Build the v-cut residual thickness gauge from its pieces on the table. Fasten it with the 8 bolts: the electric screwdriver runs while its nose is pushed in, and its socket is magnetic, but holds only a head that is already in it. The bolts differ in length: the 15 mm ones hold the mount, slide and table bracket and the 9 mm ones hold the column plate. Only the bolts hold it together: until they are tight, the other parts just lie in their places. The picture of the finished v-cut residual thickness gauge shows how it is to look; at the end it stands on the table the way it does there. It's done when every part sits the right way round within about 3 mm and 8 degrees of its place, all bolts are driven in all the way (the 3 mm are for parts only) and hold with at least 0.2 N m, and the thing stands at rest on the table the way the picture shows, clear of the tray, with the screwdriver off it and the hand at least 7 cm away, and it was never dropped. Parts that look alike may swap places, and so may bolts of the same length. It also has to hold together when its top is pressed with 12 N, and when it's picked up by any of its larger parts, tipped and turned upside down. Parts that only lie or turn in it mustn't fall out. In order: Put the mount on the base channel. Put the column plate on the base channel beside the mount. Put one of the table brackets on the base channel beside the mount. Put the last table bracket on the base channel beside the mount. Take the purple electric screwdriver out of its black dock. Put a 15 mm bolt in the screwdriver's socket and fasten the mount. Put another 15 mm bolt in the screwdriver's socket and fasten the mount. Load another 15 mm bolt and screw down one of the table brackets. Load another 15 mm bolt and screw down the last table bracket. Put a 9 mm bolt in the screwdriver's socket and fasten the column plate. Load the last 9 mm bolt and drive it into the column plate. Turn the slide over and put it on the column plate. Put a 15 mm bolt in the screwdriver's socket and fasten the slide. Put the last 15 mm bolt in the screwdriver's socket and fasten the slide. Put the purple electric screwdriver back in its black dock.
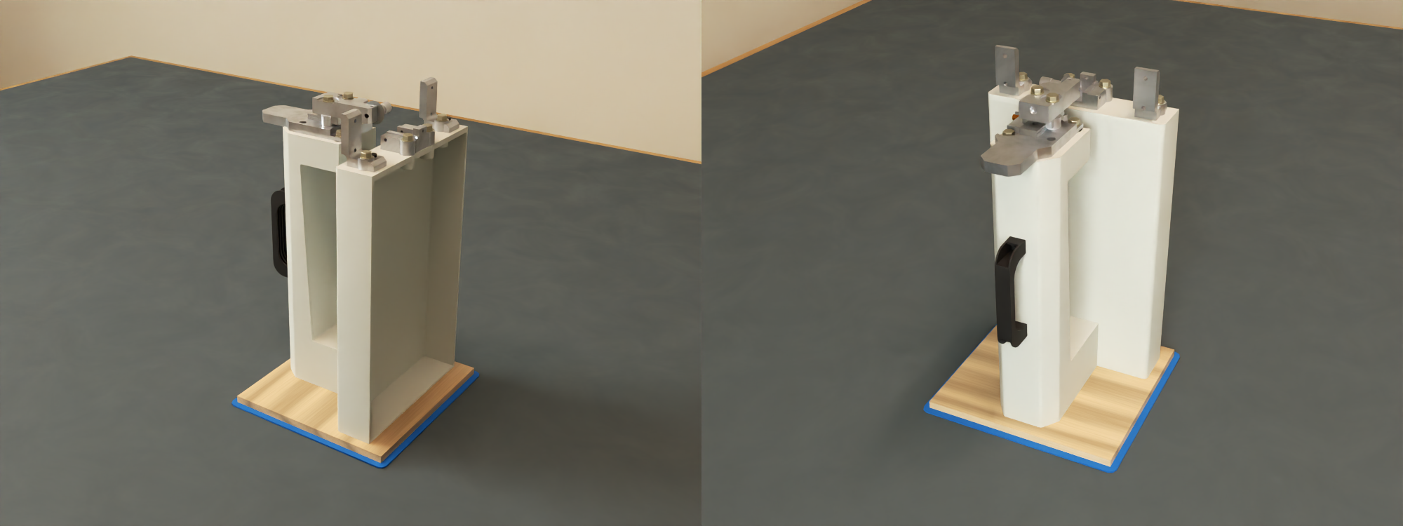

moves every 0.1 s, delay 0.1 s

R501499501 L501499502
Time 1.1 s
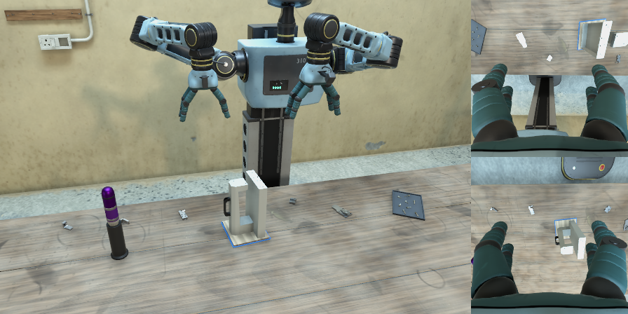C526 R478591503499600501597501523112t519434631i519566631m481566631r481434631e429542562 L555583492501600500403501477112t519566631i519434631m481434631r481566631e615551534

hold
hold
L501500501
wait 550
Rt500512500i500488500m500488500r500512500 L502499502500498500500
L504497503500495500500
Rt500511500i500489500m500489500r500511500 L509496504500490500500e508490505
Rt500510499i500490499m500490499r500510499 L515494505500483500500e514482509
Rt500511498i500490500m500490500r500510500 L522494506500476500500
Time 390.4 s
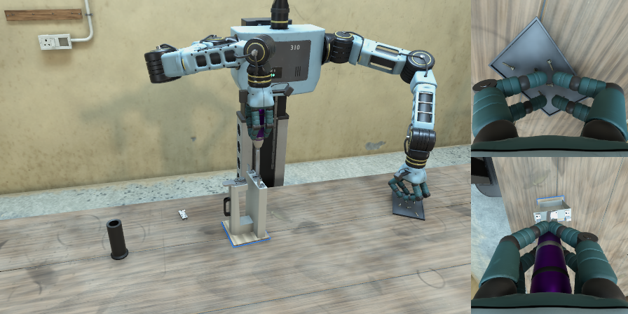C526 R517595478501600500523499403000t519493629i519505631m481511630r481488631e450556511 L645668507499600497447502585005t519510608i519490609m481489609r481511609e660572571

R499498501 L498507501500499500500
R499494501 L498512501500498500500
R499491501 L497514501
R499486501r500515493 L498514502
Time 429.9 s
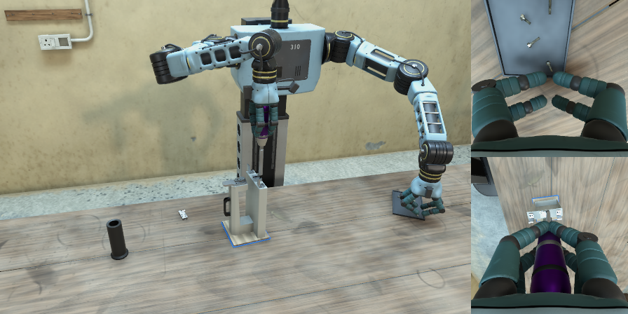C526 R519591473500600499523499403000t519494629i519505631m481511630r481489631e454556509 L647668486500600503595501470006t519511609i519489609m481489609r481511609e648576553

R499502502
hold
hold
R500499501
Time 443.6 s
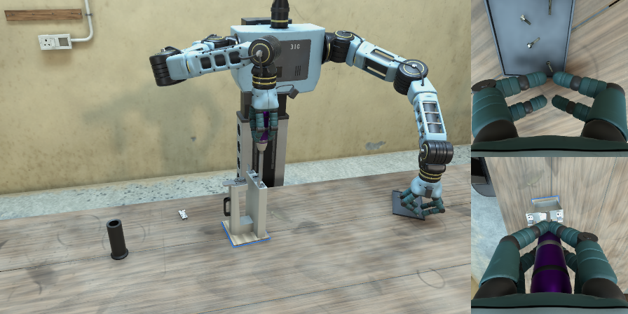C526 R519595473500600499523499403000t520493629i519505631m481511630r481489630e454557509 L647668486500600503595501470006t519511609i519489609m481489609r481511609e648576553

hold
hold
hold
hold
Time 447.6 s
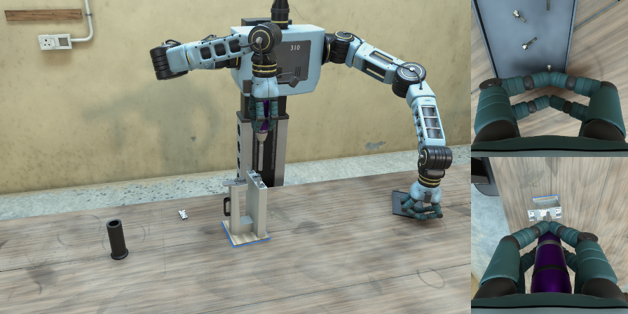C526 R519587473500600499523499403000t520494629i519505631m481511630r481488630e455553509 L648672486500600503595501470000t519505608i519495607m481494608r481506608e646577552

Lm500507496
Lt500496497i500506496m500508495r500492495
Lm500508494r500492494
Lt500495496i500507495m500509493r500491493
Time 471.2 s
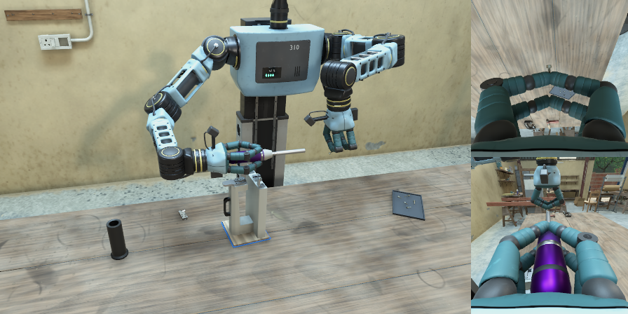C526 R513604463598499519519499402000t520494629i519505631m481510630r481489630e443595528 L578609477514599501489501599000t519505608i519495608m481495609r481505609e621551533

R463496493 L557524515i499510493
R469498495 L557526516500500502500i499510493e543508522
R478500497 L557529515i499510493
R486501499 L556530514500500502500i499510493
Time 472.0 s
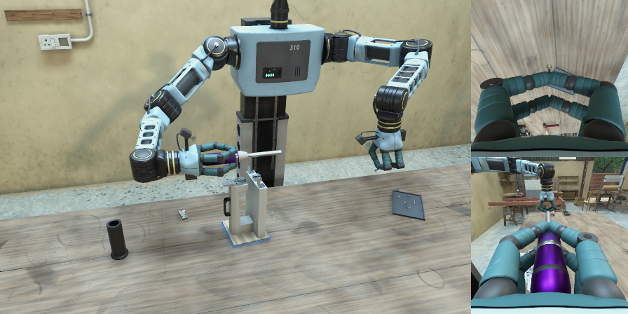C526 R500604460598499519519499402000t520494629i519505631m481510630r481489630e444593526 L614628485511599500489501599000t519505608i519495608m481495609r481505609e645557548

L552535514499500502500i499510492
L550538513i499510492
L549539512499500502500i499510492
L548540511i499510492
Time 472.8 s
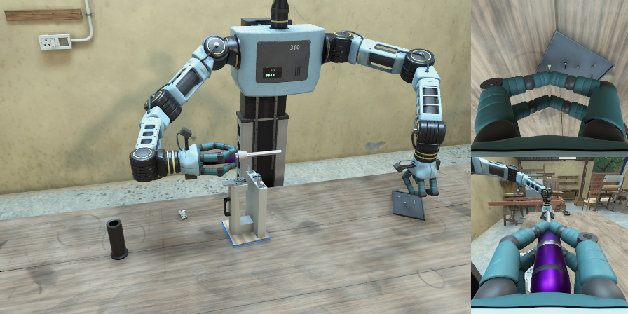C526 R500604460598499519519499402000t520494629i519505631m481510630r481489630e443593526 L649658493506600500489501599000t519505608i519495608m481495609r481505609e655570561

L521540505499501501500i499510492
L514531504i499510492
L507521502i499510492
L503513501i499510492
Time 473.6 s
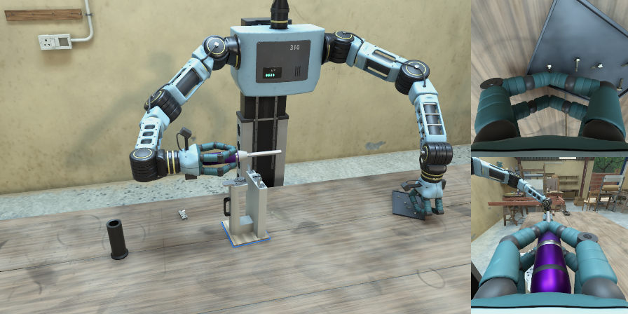C526 R499604460598499519519499402000t520494629i519505631m481510630r481489630e443593526 L655672494506600499490501599000t519505608i519495608m481495609r481505609e652577559

L499502501i498510492
Lt500494495
hold
hold
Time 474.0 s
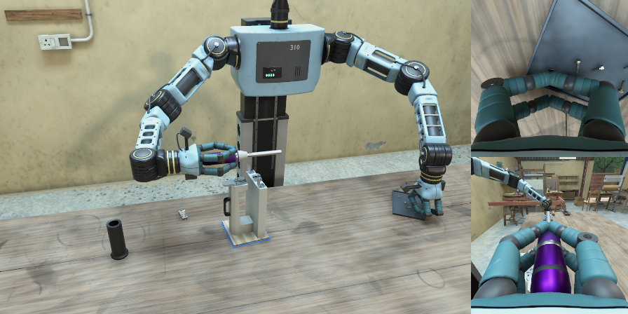C526 R500604460598499519519499402000t520494629i519505631m481510630r481489630e443593526 L655673494506600499490501599000t519504607i519496607m481495609r481505609e652578559

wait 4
Lt500494496m500511491r500489491
L500499500500499500500t500498498i500504496m500507494r500493494
L499498500t500504501i500497500m500499499r500501499
L499495500t500507501i500493501m500494500r500506500
L499490501t500506501
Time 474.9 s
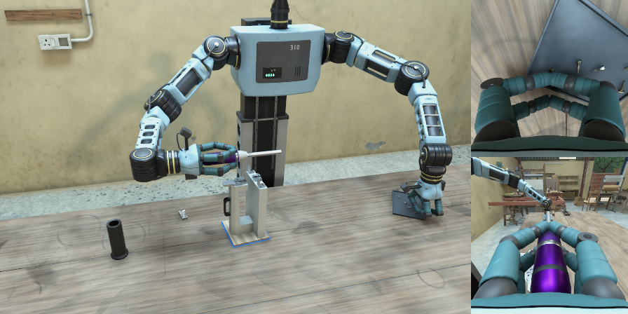C526 R500604460598499519519499402000t520494629i519505631m481510630r481489630e443593526 L655673494506600499489501599000t519506608i519495607m481494609r481506609e651578559

L500484501i500495501
L500481502i500498501e505488502
L500482502
L500487501
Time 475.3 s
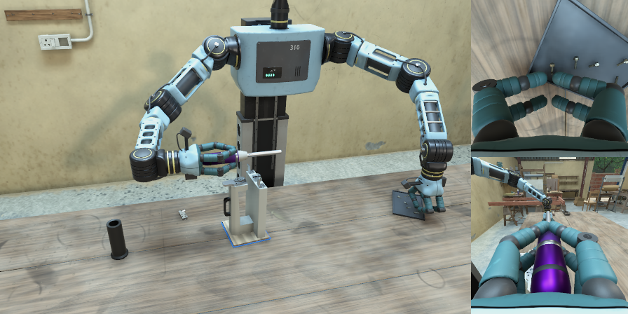C526 R500604460598499519519499402000t520494629i519505631m481510630r481489630e443593526 L655668494506600499489502599006t519511609i519489609m481489609r481511609e654574560

L499492501
L500496501
hold
hold
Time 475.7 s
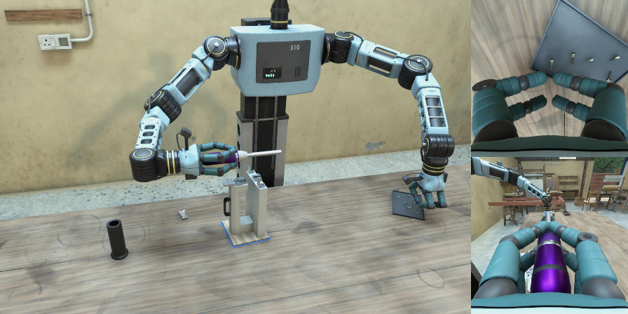C526 R500604460598499519519499402000t520494629i519505631m481510630r481489630e443593526 L655666493506600499489501599006t519511609i519489609m481489609r481511609e654573560

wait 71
L500502501499500501500
L500505502499500502500
L501511502499500504500
L501516503499500505500
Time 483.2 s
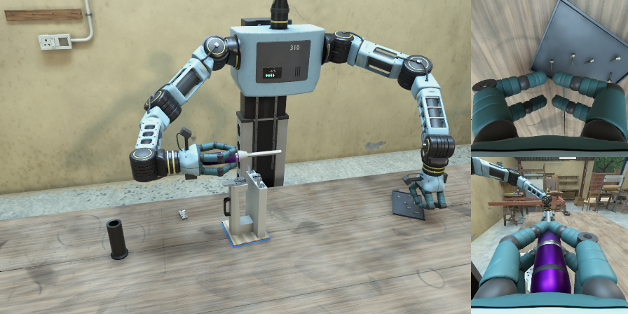C526 R499604460598499519519499402000t520494629i519505631m481510630r481489630e443593526 L655667494504600499489502599006t519511609i519489609m481489609r481511609e654574560

L501518503499500505500
L500517503499501504500
L500514502
L499511502
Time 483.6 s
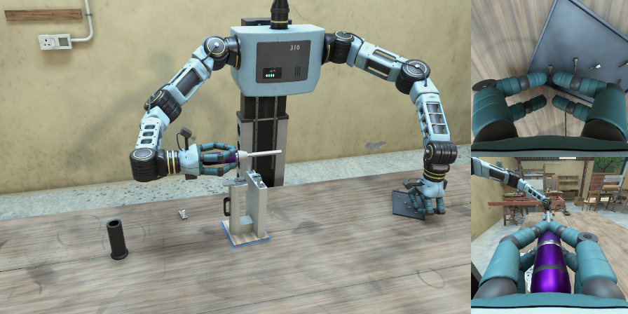C526 R500604460598499519519499402000t520494629i519505631m481510630r481489630e443593526 L655673494498600498489502599006t519511609i519489609m481489609r481511609e652578560

L500507502e496511499
L499505502
Lt500500501r500501502e497512502
Lt500496501i500504501m500505500r500497502
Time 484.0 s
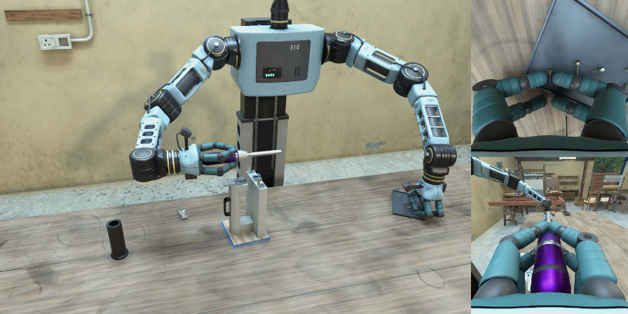C526 R499604460598499519519499402000t520494629i519505631m481510630r481489630e443593526 L655675494498600498489502599005t519511608i519490608m481489609r481510607e652580560

Lr500497502
L500503501t500496501i500504501r500496501
L500503501t500500501i500500501m500501500r500500501
Lt500499499i500503498m500504497r500497498
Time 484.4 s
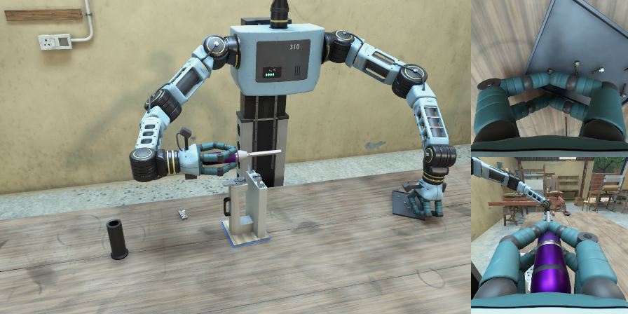C526 R499604460598499519519499402000t520494629i519505631m481510630r481489630e444593526 L655675494498600498489502599000t519506608i519494608m481493609r481506608e652581561

hold
R501499501 Lt500499500i500503499
Li500502500
hold
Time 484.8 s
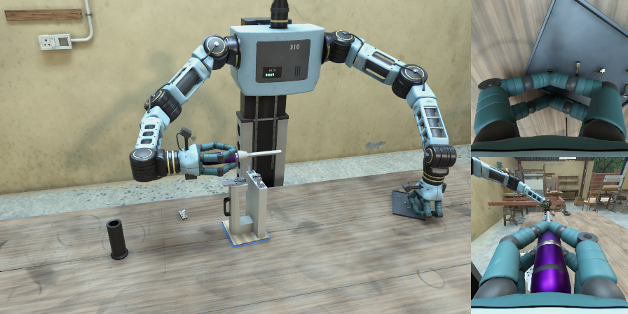C526 R499604460598499519519499402000t520494629i519505631m481510630r481489630e444593526 L655675494498600498489502599000t519506607i519495607m481494608r481506607e651582561

L500501501
L500497501
L500492501
L500488501500500500500t500499500
L500487501m500504498r500497499
L500491502t500498499i500503498m500505497r500496498
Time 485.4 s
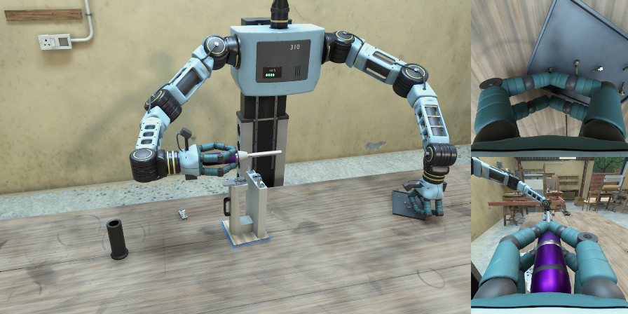C526 R500604460598499519519499402000t520494629i519505631m481510630r481489630e444593526 L655673494498600498489502599000t519506608i519495607m481494608r481506607e653580562

hold
Lt500497498i500504497m500506496r500495497
L500499501i500505497r500494497
Lm500507495r500494496
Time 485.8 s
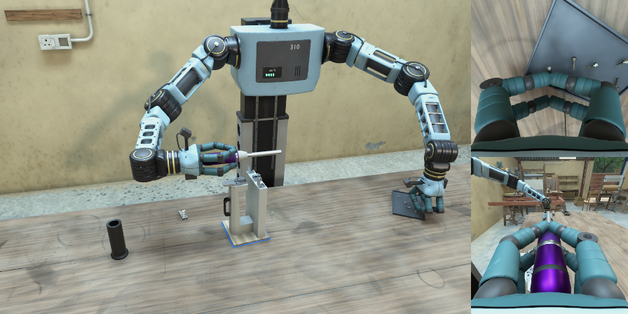C526 R499604460598499519519499402000t520494629i519505631m481510630r481489630e444593526 L655671494498600498489502599000t519506608i519495607m481494608r481506608e653579562

Lt500496498i500506496r500493496
Lt500495497m500508494r500493495
Li500507495m500509494r500492495
Lt500494496i500508494m500509493r500491494
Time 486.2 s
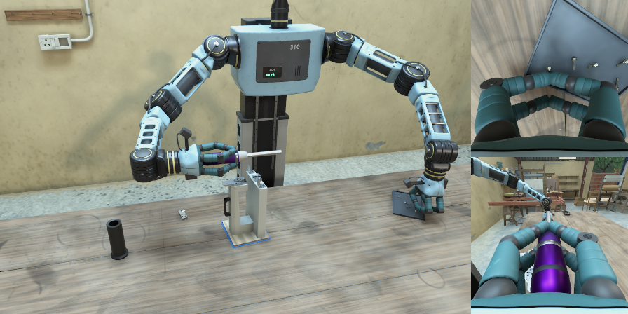C526 R500604460598499519519499402000t520494629i519505631m481510630r481489630e444593526 L655671494498600498489502599000t519505608i519495608m481494608r481505608e653579562

Lt500494495m500510492r500491493
Li500509493r500490493
Lt500493494i500510492m500511491r500490492
Lr500489492
Lm500512491
hold
hold
hold
hold
Lr500489491
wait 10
L500499501
L500499500501500498500
L499498500501499497500t500492494
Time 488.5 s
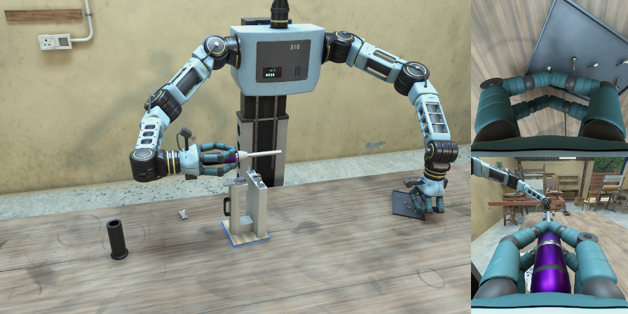C526 R500604460598499519519499402000t520494629i519505631m481510630r481489630e444593526 L655671494498600498489502599000t519505608i519495608m481495609r481505608e653579562

L499498499501499496500
L499498500500499495500
L499500500500500495500
L499502501500500496500
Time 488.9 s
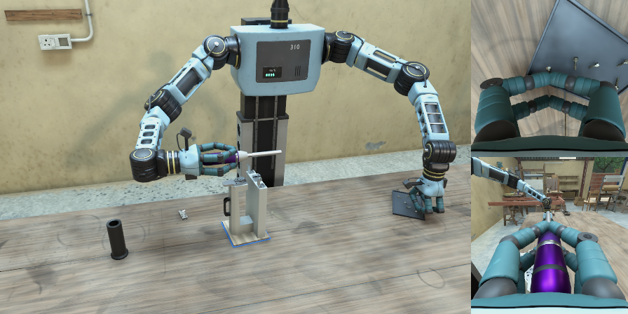C526 R500604460598499519519499402000t520494629i519505631m481510630r481489630e444593526 L655671494503600499488501599000t519505609i519495608m481495609r481505608e653579561

L499503501i500511492m500512490
L499503501
L499504501
L500504501t500492493
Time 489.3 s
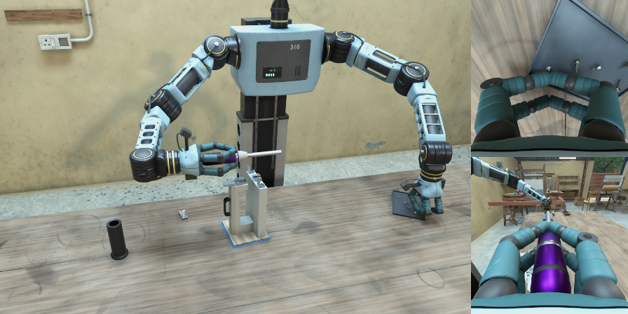C526 R500604460598499519519499402000t520494629i519505631m481510630r481489630e444593526 L655672494505600499489502599000t519505609i519496608m481495609r481505608e652579560

L500504501
hold
L500501501
hold
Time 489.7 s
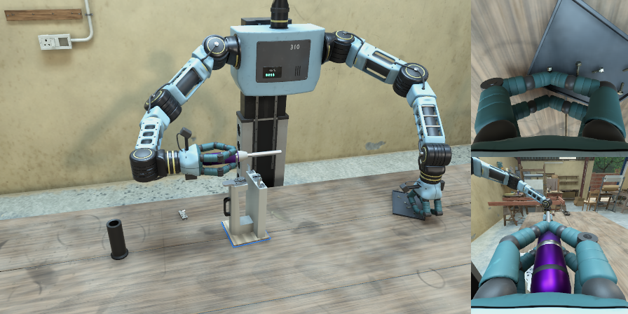C526 R500604460598499519519499402000t520494629i519505631m481510630r481489630e444593526 L655673494505600499489501599000t519505609i519496608m481495609r481505608e651580560

hold
hold
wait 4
Lt500494495i500508494m500509493r500491494
L501501502t500498498i500503498m500503498r500497498
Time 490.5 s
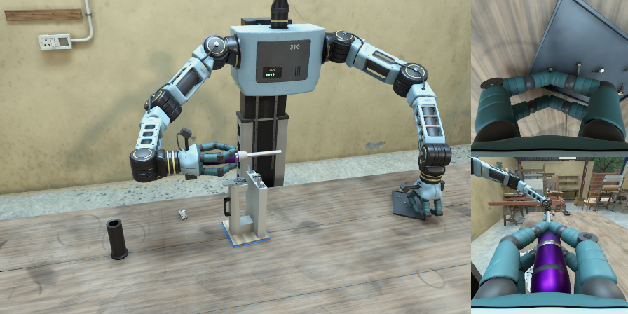C526 R500604460598499519519499402000t520494629i519505631m481510630r481489630e444593526 L655673493505600499489502599000t519505609i519496608m481495609r481505608e651580560

Lt500501500i500499500m500499500r500501500
L500498502t500504500i500497500m500497500r500503500
L500492501t500505500i500494500m500496499r500505499
L500485501r500504500
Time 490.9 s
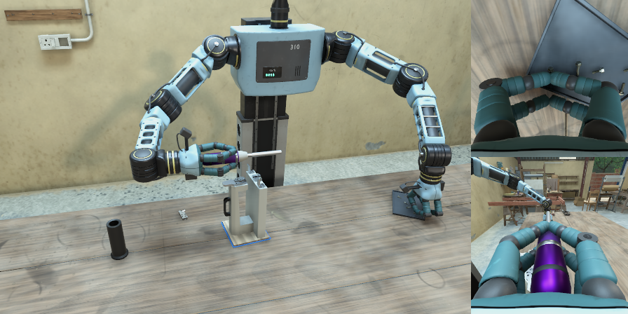C526 R500604460598499519519499402000t520494629i519505631m481510630r481489630e444593526 L655673494505600499489502599000t519508609i519494608m481492610r481507609e651580560

L500481502i500496501m500497500
L500482502t500501500
L500486501
L500492501501500500500
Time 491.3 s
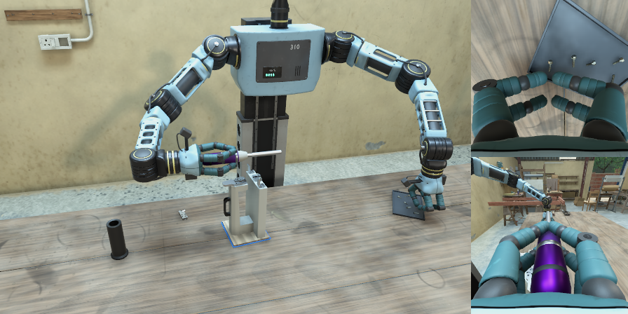C526 R500604460598499519519499402000t520494629i519505631m481510630r481489630e444593526 L655667494506600499489502599005t519511609i519489609m481489609r481510609e654577562

hold
hold
L500499501
hold
hold
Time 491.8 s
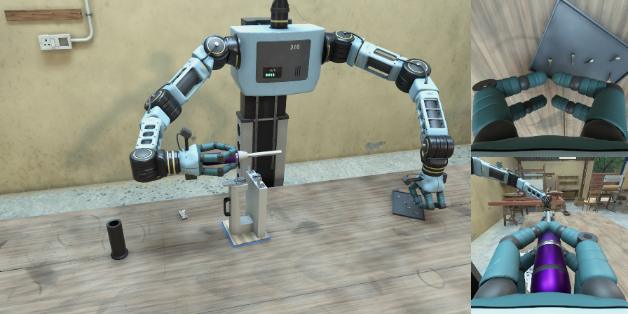C526 R500604460598499519519499402000t520494629i519505631m481510630r481489630e444593526 L655666494506600500489501599005t519511609i519489609m481489609r481510609e654577562

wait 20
L500499501499498500500
L500499502499495500500
L500499502499492500500
L500499503500490500500
L500499503500487500500
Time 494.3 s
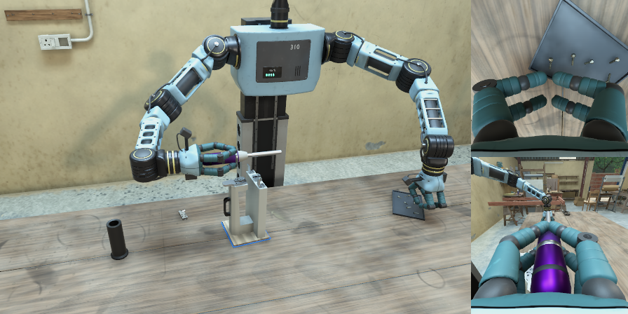C526 R500604460598499519519499402000t520494629i519505631m481510630r481489630e444593526 L655666494506600499483502598005t519511609i519489609m481489609r481510609e654577562

L499499503499484500500
L499499503499481500500
L499498503499479500500
L500498503499477500500
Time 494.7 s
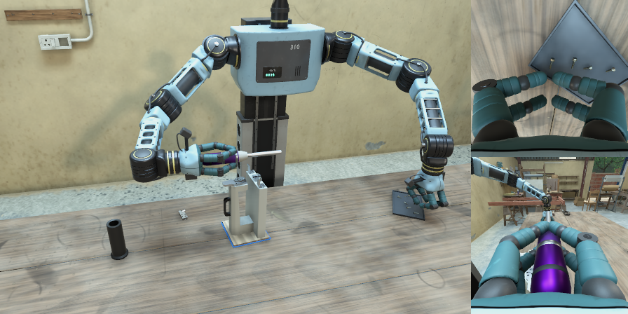C526 R500604460598499519519499402000t520494629i519505631m481510630r481489630e444593526 L655666494506600500467502594005t519511609i519489609m481489609r481510609e654577562

L500498504499476500500
L500499504499476500500
L499499504498476500500
L499499504498476500500
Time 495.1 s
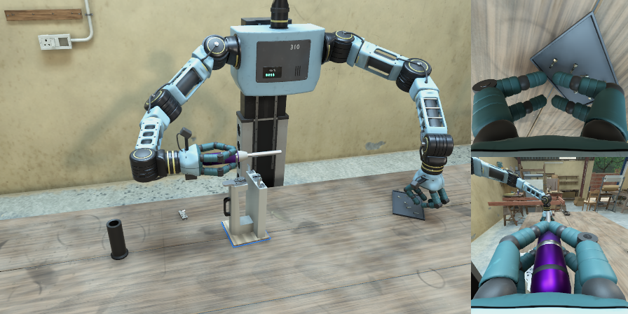C526 R500604460598499519519499402000t520494629i519505631m481510630r481489630e444593526 L654666495506600500442503581005t519511609i519489609m481489609r481510609e655577563

L499499504499476500500
L499499503499476500500
L499499503499476500500
L499499503499476500500
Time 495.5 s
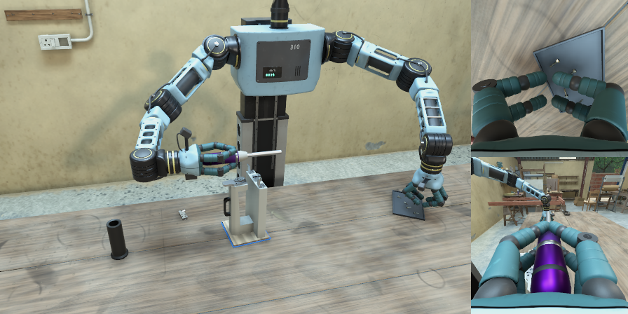C526 R500604460598499519519499402000t520494629i519505631m481510630r481489630e444593526 L654666496506600501419504558005t519511609i519489609m481489609r481510609e655577564

L499499504499476500500
L500499504499476500500
L500500504499476500500
L500500504499476500500
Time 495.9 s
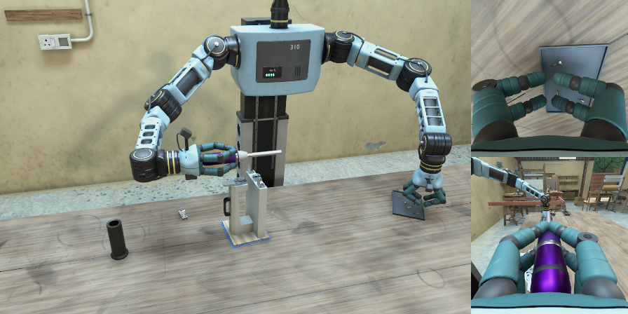C526 R500604460598499519519499402000t520494629i519505631m481510630r481489630e444593526 L653666497506600501407505536005t519511609i519489609m481489609r481510609e656577565

L499500504499476500500
L499500504499476500500
L499500504499476500500e501498499
L499500504499476499500
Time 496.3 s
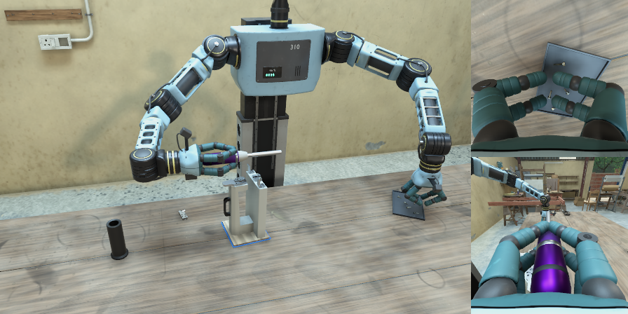C526 R500604460598499519519499402000t520494629i519505631m481510630r481489630e444593526 L653666498505600502400505504005t519511609i519489609m481489609r481510609e656577566

L499499504499476499500
L499499504499476500500
L500499504499476500500
L500500504499476500500
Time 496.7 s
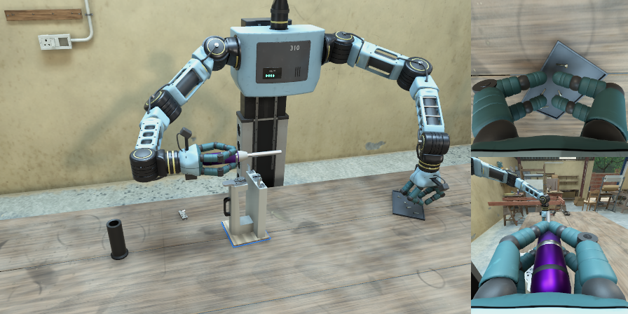C526 R500604460598499519519499402000t520494629i519505631m481510630r481489630e443594526 L652666499506600502402506479005t519511609i519489609m481489609r481510609e657576566

L500500504499476500500
L499500504499476500500
L499499504499476500500
L499499503499476500500
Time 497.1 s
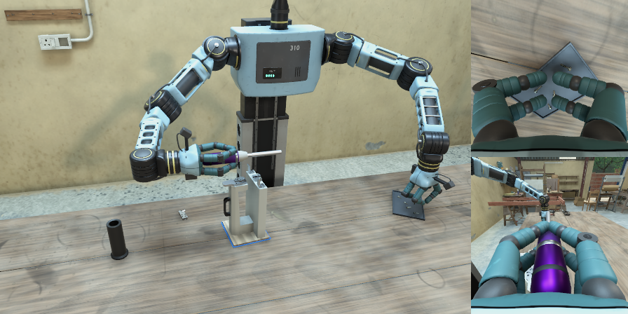C526 R500604460598499519519499402000t520494629i519505631m481510630r481489630e443594526 L652666500505600502415505448005t519511609i519489609m481489609r481510609e657577567

L499500503499476500500
L499500503499476500500
L499500504499476500500
L499500504500476500500
